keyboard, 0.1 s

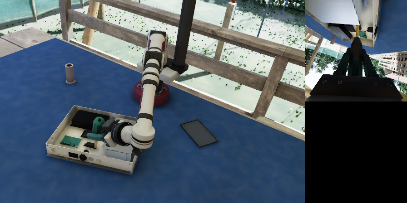R -132 633 684, -63 52 58, -54 24 -81, 34. Camera 768, 6 58 81, 100 -9 0

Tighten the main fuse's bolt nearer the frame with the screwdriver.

> x34
